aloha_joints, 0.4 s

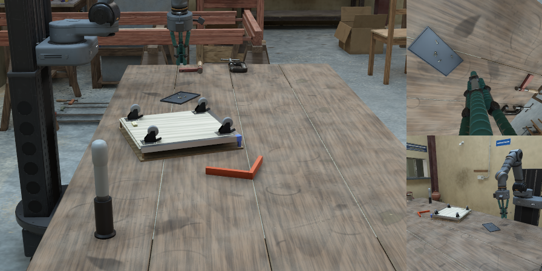R joints 4 4 18 122 0 47 89, 517 -11 125, 1 14 -99, -88 48 6, 15. Torso joints 694. Base. Camera 602 -2428 649, 0 94 -33, 100 0 -1
[0.065, 0.070, 0.313, 2.136, -0.005, 0.821, 1.553, 0.12, 0.694, 0.000, 0.000, 0.000]

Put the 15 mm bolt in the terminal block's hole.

[0.044, 0.242, 0.312, 2.162, -0.117, 0.787, 2.036, 0.12, 0.694, 0.000, 0.000, 0.000]
